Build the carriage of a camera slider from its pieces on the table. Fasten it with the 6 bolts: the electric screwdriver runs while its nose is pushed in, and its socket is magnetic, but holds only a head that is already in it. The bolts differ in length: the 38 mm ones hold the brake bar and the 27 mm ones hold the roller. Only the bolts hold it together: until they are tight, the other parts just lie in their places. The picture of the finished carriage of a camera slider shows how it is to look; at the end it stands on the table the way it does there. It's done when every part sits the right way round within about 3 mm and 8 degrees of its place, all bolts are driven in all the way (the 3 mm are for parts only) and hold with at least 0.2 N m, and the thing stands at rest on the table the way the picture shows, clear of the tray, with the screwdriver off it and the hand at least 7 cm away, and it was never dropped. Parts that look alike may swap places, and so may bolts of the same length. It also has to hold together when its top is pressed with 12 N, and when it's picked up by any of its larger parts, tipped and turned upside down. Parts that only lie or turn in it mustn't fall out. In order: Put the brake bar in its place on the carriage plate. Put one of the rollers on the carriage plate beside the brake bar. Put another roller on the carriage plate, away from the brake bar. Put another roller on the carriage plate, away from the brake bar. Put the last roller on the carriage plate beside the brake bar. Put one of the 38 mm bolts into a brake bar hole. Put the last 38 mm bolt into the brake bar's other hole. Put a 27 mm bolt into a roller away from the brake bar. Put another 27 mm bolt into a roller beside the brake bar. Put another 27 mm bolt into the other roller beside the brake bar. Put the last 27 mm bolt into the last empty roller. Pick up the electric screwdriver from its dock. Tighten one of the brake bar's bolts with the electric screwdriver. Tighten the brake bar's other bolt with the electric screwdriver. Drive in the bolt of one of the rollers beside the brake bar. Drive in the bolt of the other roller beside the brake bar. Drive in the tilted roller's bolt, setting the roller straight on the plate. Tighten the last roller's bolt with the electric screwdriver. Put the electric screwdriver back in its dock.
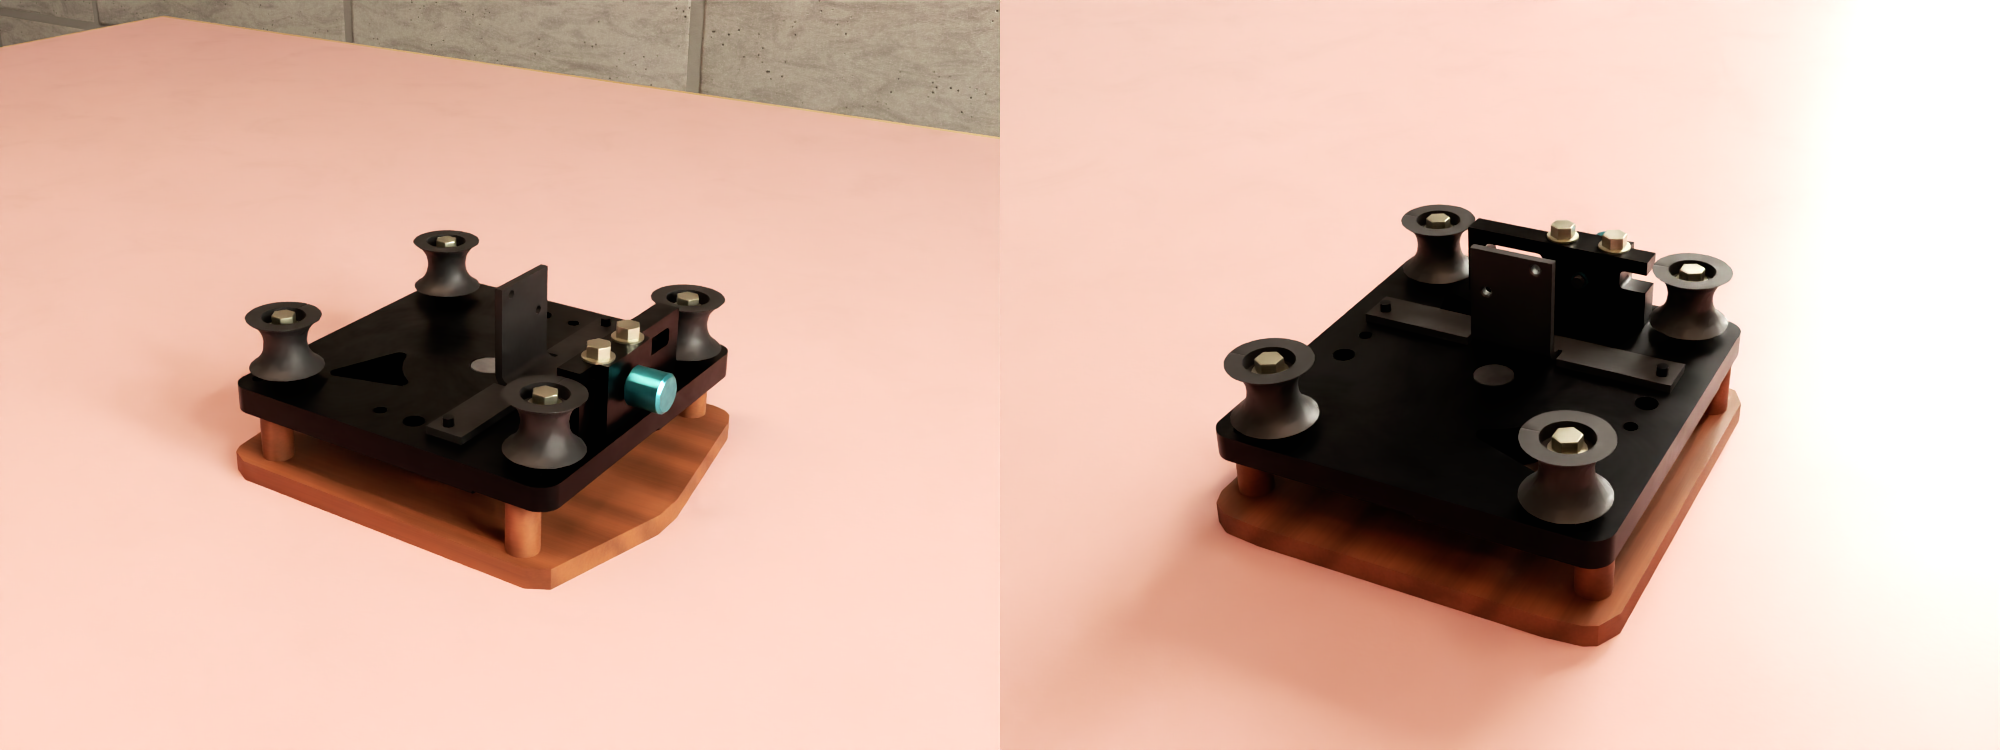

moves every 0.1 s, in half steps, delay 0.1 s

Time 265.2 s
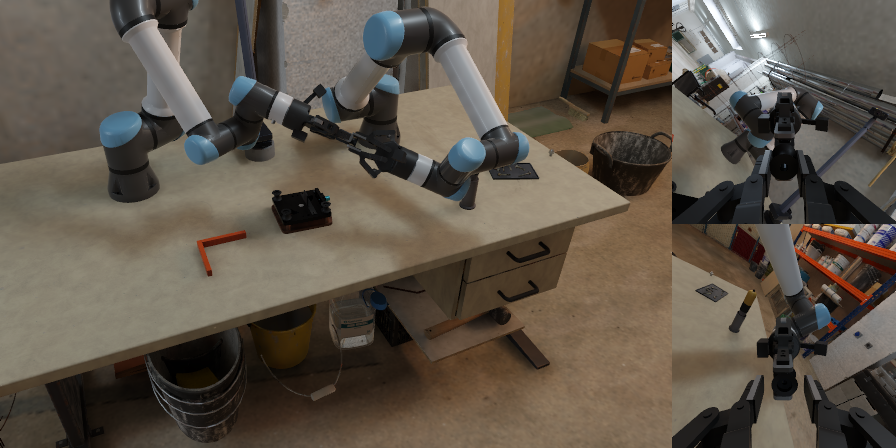C536 R513671577592535482506442419044 L517672577408466517538425555026

R515506496
R506502499
hold
hold
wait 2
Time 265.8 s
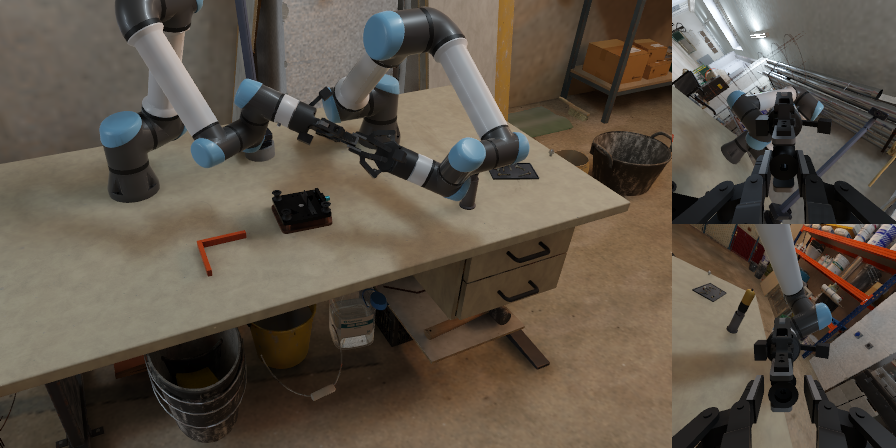C536 R516672576592535482506442419044 L517672577408465517538425555026

R500500500500500500460
R500500500500500500460
R500500500500500500464
hold
hold
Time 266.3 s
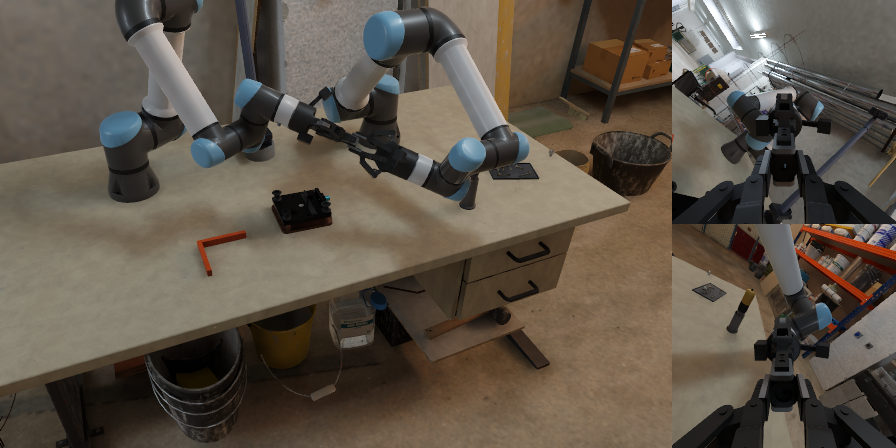C536 R516672577592535482506442419026 L517672577408466517538425555026

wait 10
L500500500500500500518
hold
hold
hold
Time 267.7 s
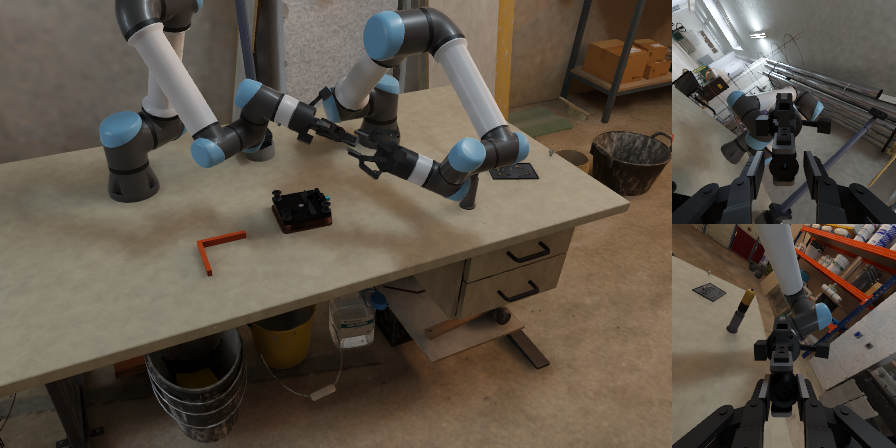C536 R516672576592535482506442419026 L517673577408465517538425555044

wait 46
R493498503 L507502500
R474492506 L525508495
R459498513492496509500 L548518497502502494500
R457522526477488530500 L568528511505504479500
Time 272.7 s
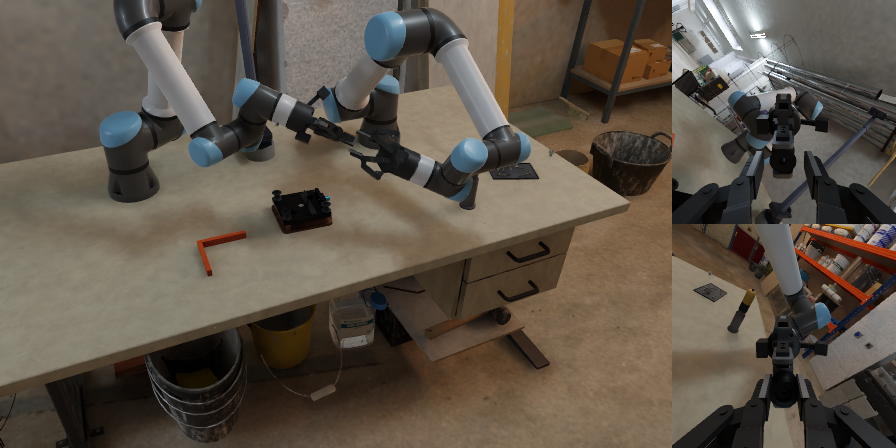C536 R512671578592535482506442419026 L520674576408466517538425554044

R463544535467480548500 L577530529509504462504
R469556542464472555500 L571526552516504443500
R472562544464468558500 L563524568520502429500
R472560544467464558500 L561524574521498424500
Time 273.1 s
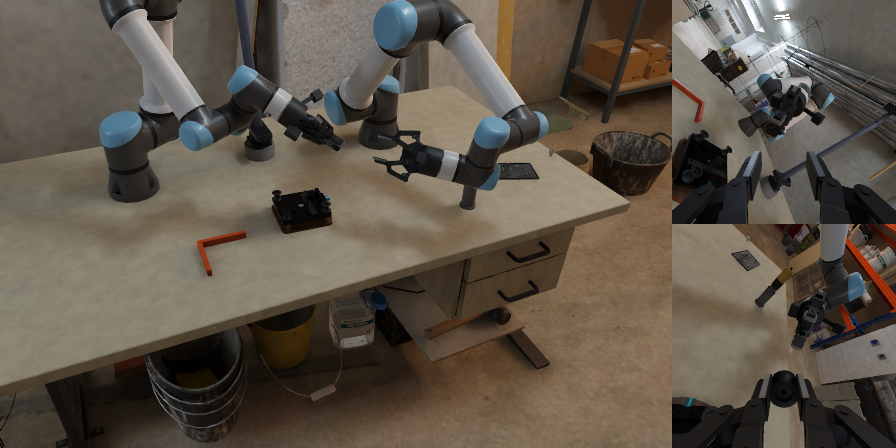C536 R505681585579560485541432439026 L536680585402495519514412546048

R474560545470460557500 L565526574520494422500
R475560543473456557500 L565524572520490422500
R473560542478452556500 L565524572518486422500
R472560541484450555500 L566526573515484423500
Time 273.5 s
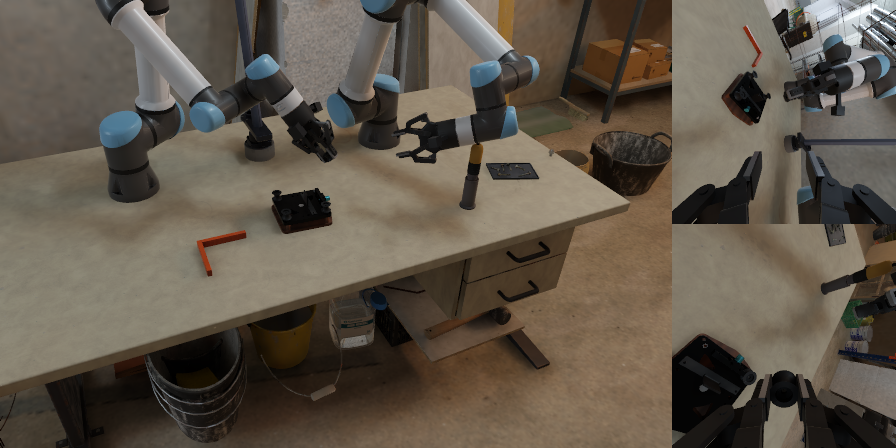C536 R500693594555583489577444469026 L548685599409538517468411532048

R471562541488448552500 L570526575515480423500
R473564539492446550500 L571526573512476426500
R475568539496448548500 L572524572509472428504
R477572533501454540500 L575522567507470434500
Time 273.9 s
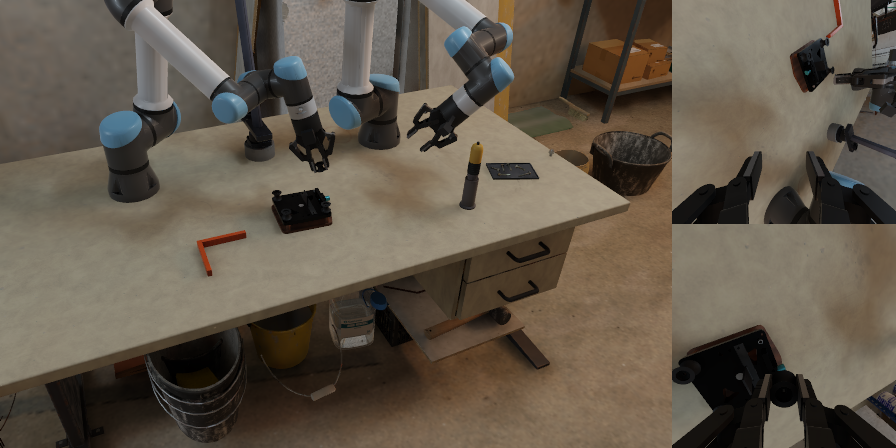C536 R493707603522597495597478509026 L564692615439579512423438514048

R480570525504466529500 L582522561507466441500
R489556512503482517500 L587522558505464450500
R498536503 L589520554506466460500
L592520549507464469500
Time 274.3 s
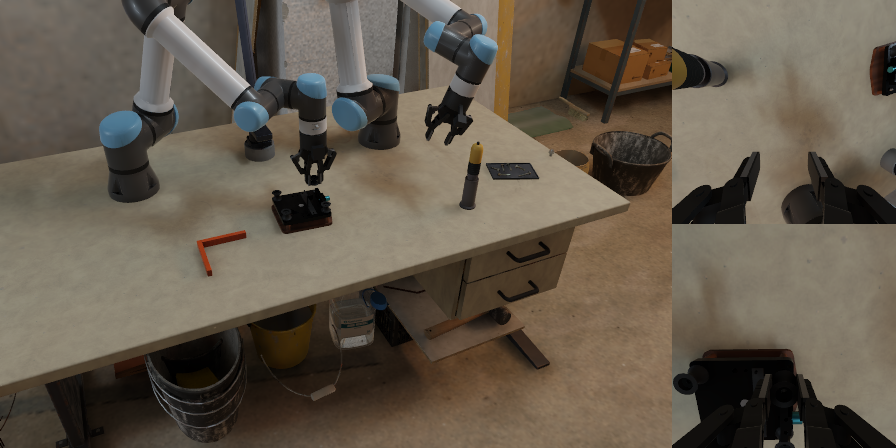C536 R490722608500600499594500534026 L581697628474596505404474489052

R500504500 L592520542506464477500
R500500500 L591522534505464486503
L594524529507464493500
L595524525510466500500
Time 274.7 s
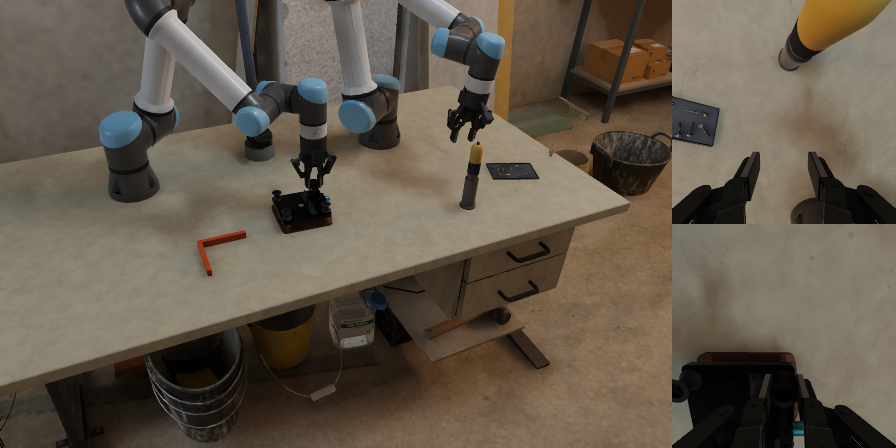C536 R489724608500600500594500534026 L602701637488599504408491462052

L596524520511466505500
L598524520510464507503
L596522520511464505503
L596522523513466506497
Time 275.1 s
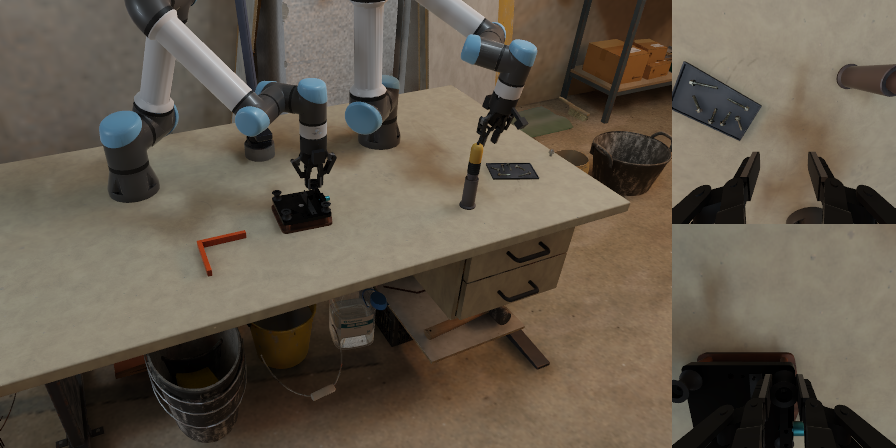C536 R489724608500600500594500534026 L623706642484598508422492438053

L598522524513466506500
L598524524513466506500
L594526522514466505500
L584534519512470504500
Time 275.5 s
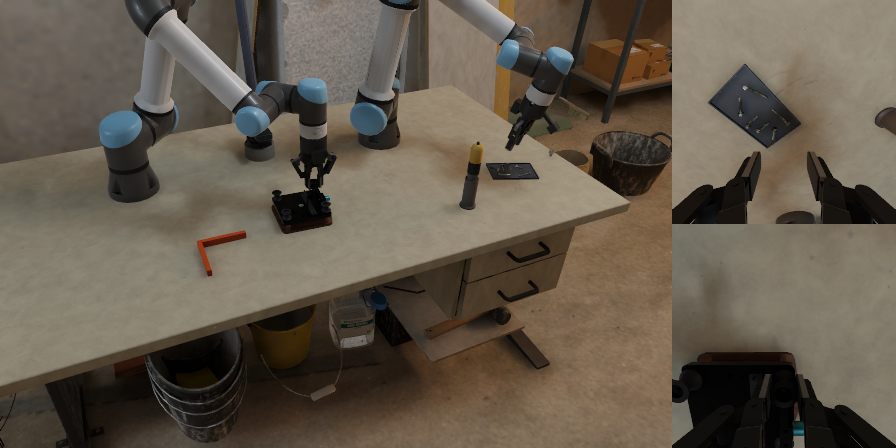C536 R490724608500600500594500534026 L644711647476596512441495420050

L566536514509476501500
L538538509506486502500
L512530504
L500516500
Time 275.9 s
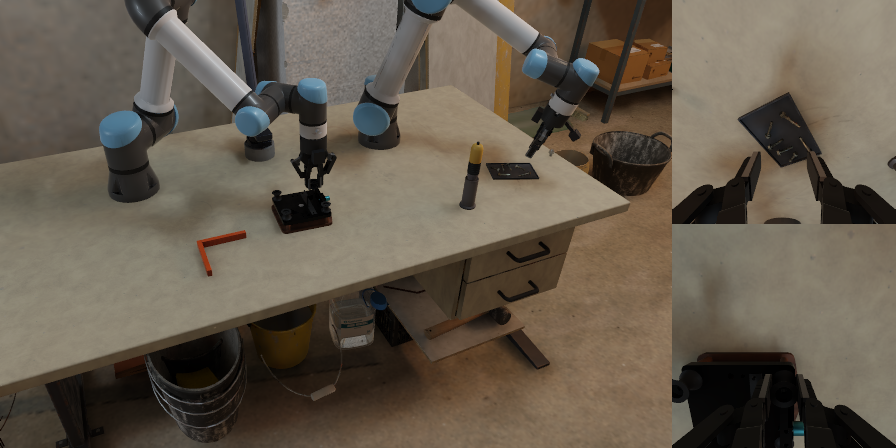C536 R489724608500600500594500534026 L659719651471595514457500410050

hold
hold
L500500500
hold
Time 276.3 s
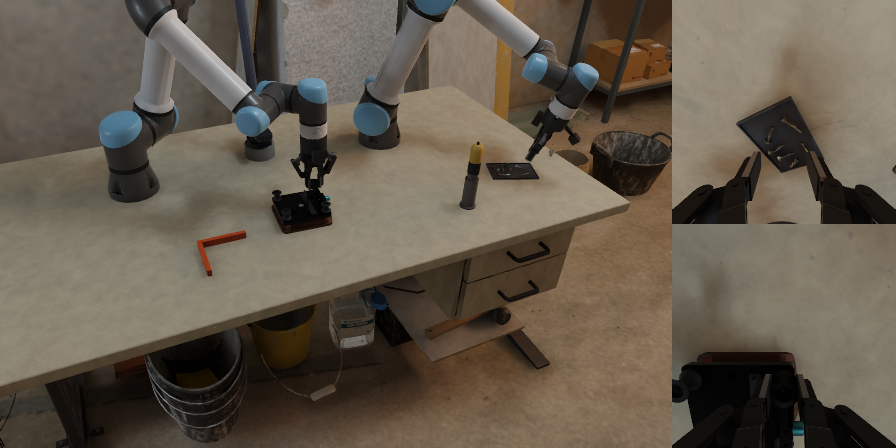C536 R490724608500600500594500534026 L659721651471595514456500410050

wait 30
R501502498
R503504495
R505506493
R502508494
